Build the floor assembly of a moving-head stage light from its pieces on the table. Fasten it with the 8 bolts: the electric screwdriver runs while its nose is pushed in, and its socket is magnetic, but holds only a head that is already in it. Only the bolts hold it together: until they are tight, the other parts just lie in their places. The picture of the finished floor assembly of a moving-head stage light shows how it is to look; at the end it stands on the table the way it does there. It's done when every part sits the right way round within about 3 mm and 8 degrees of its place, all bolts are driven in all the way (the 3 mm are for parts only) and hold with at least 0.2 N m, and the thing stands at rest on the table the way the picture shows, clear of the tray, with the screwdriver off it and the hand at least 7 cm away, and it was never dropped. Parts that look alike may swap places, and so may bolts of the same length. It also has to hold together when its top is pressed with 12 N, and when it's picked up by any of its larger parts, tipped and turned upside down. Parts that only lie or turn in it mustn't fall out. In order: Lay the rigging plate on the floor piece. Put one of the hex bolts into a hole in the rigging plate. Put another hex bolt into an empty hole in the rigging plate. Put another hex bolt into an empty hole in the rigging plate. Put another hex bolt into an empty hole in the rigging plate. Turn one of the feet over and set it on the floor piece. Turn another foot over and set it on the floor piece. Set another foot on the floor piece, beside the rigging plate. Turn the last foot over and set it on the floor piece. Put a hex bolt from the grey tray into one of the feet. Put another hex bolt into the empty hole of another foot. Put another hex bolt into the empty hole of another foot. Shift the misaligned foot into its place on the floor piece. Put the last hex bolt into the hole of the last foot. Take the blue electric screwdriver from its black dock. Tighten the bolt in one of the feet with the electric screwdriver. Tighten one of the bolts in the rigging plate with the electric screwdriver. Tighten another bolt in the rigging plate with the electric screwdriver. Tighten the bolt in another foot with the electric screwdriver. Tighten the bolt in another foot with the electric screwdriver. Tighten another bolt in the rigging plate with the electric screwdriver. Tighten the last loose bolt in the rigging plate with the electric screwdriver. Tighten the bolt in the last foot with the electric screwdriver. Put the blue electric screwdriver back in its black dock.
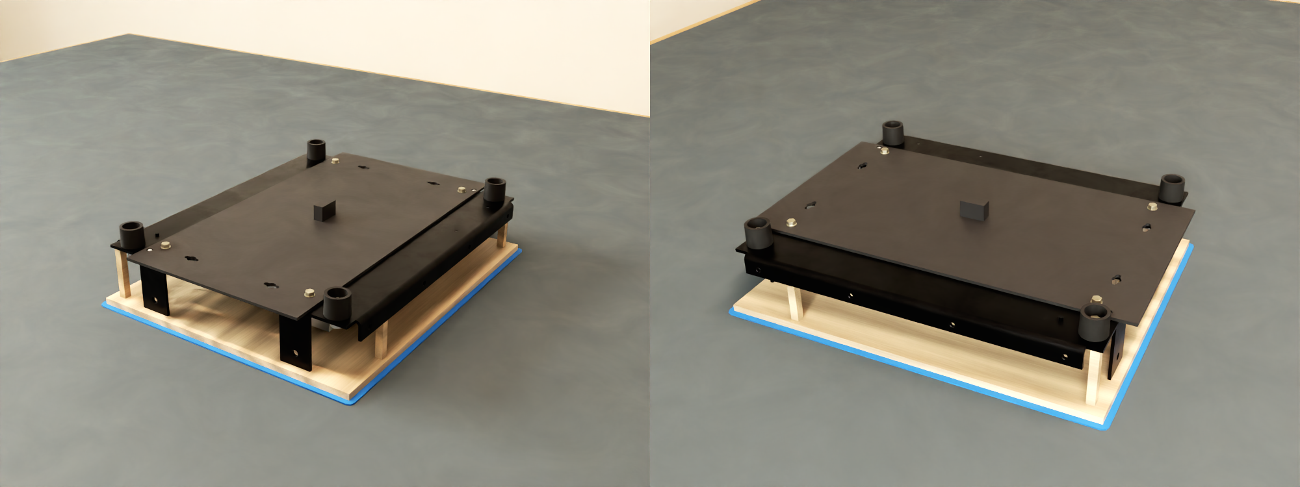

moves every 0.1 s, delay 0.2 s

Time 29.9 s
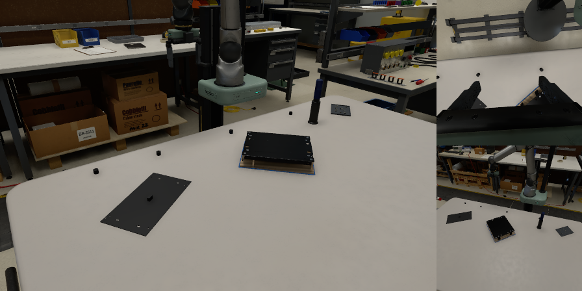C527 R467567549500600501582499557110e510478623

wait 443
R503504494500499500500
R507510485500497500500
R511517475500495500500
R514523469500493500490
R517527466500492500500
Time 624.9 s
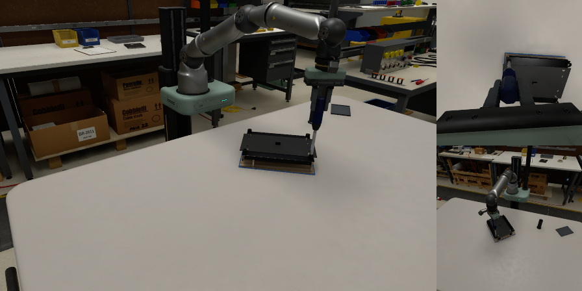C527 R579586477499600500400499504029e527526551

R500501501
R500501501
hold
hold
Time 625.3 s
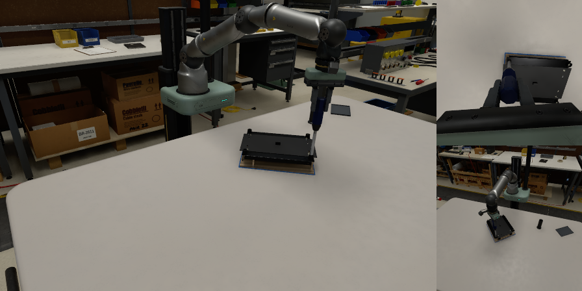C527 R579587477499600500400499504029e527526551

hold
hold
hold
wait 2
R500499499
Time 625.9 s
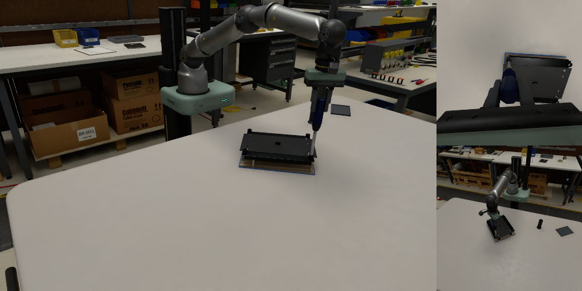C527 R579587477499600500400499504029e527526551

hold
R501500499
R501500499
R501500498
hold
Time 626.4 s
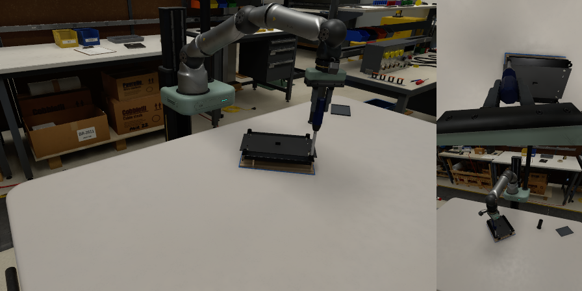C527 R579587477499600500400499504029e527527551

hold
R500500500
hold
R500499501
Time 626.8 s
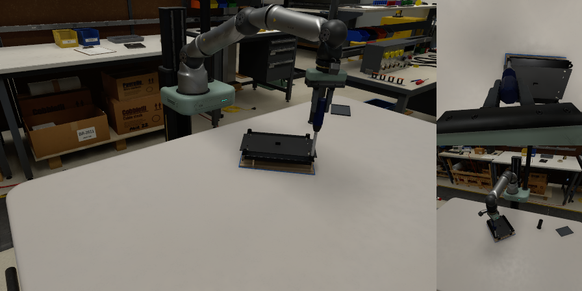C527 R580587476499600500400499504029e527528550

hold
hold
hold
hold
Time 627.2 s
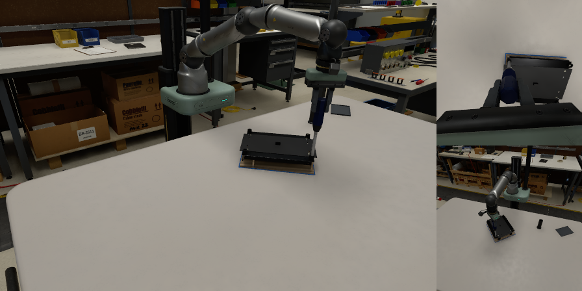C527 R580587476499600500400499504029e528527550

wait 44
R499501500
hold
hold
R500499500
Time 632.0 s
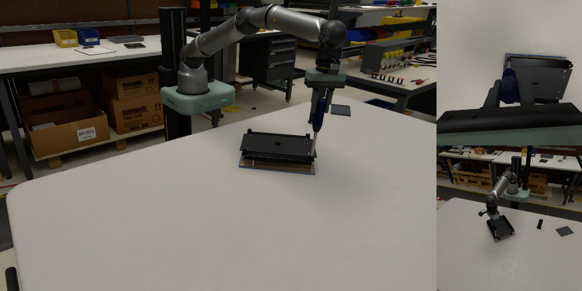C527 R579588476499600500400499504029e527527550

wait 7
R500500500
R500501501
R500501500
hold
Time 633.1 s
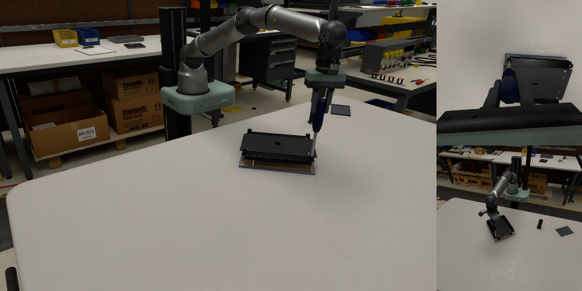C527 R579588476499600499400499504029e527527550

hold
hold
hold
R500501501
hold
